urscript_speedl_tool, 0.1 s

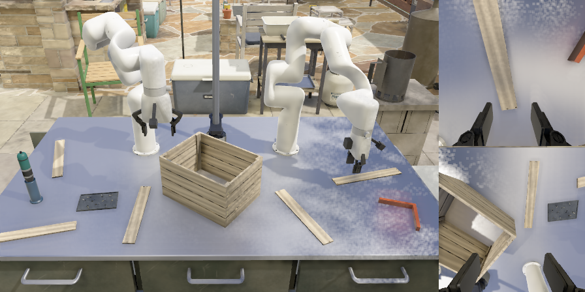R -210 672 1162, 0 100 0, -100 0 -1, 89. L 544 880 1263, -1 100 0, 9 0 -100, 58. Camera 976, 0 53 85, 100 0 0

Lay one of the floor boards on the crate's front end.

speedl(in_tool([0.000, 0.000, 0.000, 0.00, 0.00, 0.00]), a=5) # right
rq_move(0) # right
speedl(in_tool([0.092, -0.080, 0.097, 0.00, -0.01, -0.47]), a=5) # left
rq_move(89) # left
